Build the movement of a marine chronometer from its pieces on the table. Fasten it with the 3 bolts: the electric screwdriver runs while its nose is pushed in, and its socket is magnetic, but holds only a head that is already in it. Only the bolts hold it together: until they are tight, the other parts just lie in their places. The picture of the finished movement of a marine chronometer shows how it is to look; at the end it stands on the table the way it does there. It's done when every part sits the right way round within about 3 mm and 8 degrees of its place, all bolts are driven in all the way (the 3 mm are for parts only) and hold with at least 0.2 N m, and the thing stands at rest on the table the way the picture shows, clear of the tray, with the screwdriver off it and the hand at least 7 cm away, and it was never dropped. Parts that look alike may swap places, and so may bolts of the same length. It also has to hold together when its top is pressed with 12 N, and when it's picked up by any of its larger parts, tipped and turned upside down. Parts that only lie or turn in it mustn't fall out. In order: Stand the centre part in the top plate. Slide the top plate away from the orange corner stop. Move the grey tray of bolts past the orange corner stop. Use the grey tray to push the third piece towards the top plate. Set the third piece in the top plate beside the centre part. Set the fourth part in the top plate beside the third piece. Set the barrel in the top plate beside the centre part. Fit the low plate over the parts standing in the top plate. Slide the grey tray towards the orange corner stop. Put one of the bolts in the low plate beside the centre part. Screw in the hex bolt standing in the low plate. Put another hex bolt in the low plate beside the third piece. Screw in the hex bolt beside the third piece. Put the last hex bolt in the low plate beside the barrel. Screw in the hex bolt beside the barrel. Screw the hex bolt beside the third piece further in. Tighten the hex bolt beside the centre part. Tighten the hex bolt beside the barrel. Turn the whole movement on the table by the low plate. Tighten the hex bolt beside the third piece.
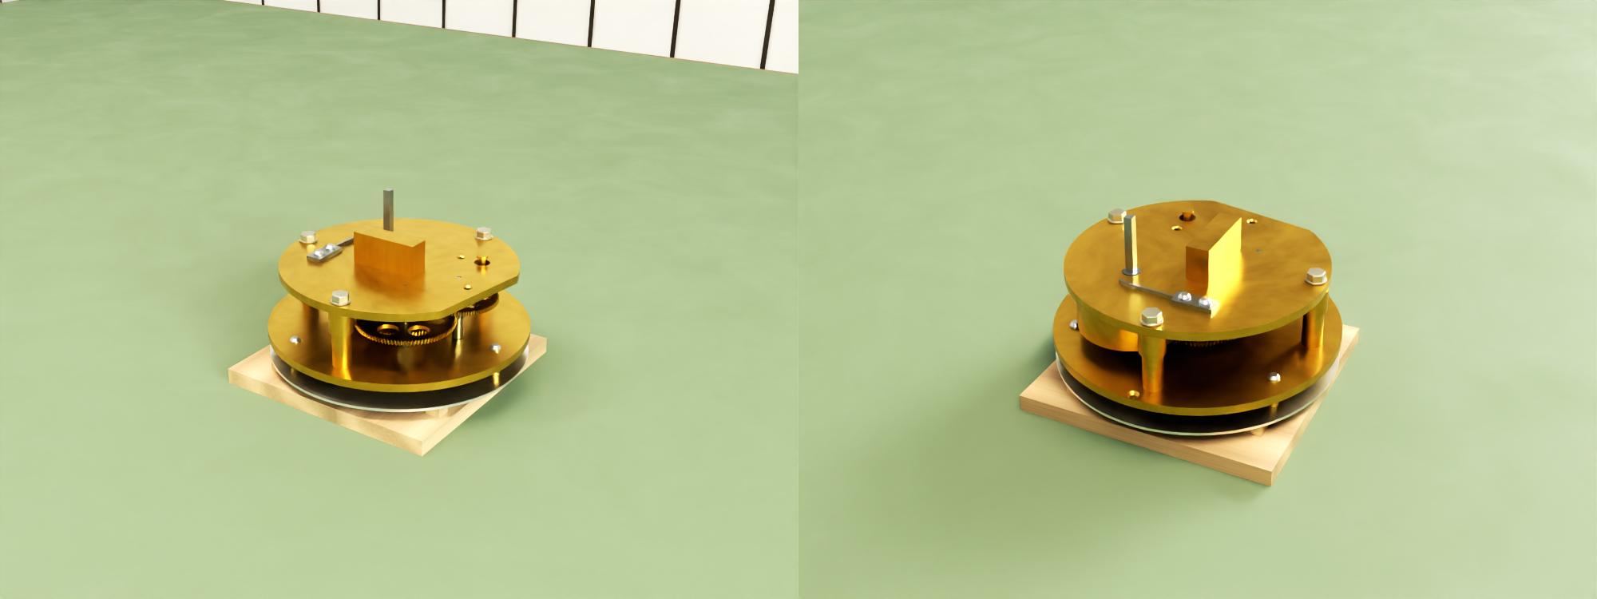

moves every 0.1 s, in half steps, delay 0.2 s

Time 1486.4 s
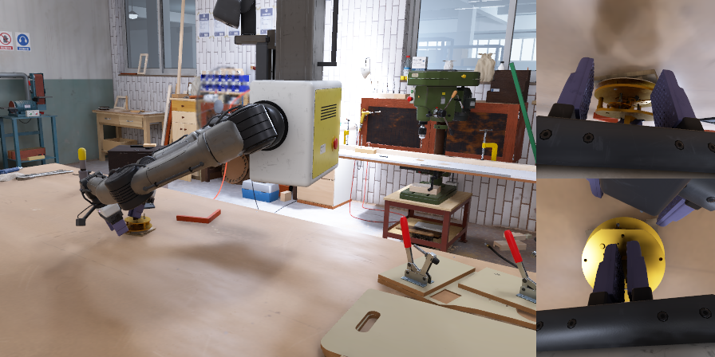C513 R386626643483592464404493528008e460554697 L375634636531591526440497580060e407577557

hold
hold
hold
hold
hold
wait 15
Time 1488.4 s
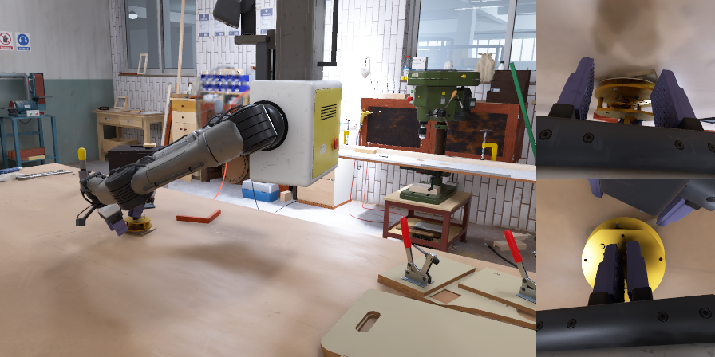C513 R386626643483592464404493528008e460554697 L375634636531591526440497580060e407577557

hold
hold
hold
hold
hold
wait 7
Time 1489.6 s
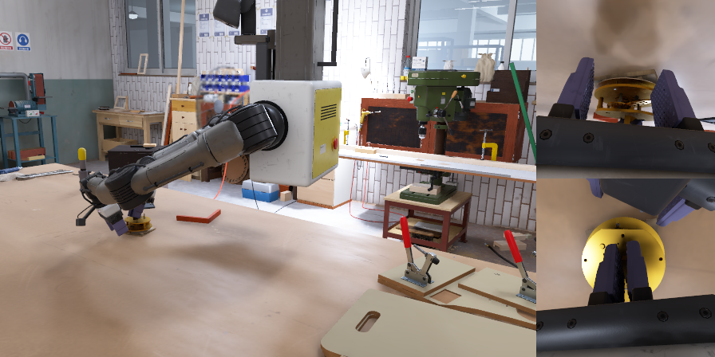C513 R386626643483592464404493528008e460554697 L375634636531591526440497580060e407577557

hold
hold
hold
hold
hold
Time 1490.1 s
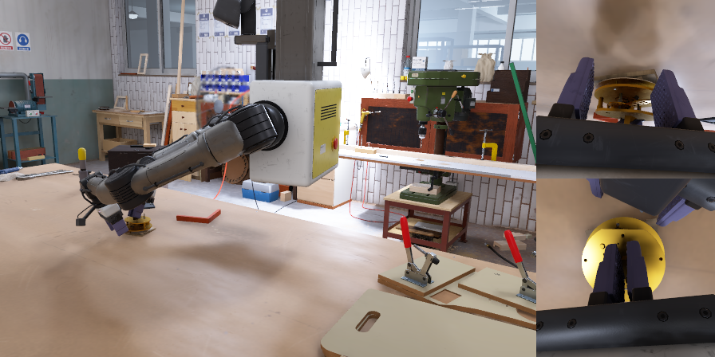C513 R386626643483592464404493528008e460554697 L375634636531591526440497580060e407577557

hold
hold
hold
hold
hold
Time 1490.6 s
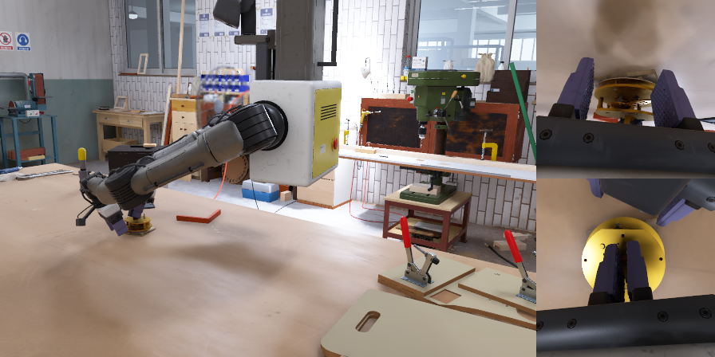C513 R386626643483592464404493528008e460554697 L375634636531591526440497580060e407577557

hold
hold
hold
hold
hold
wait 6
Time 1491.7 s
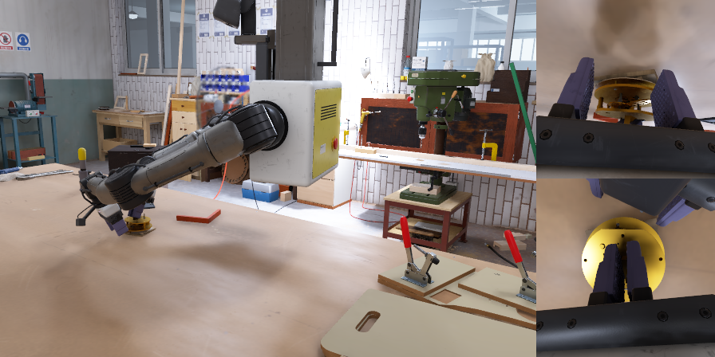C513 R386626643483592464404493528008e460554697 L375634636531591526440497580060e407577557

hold
hold
hold
hold
hold
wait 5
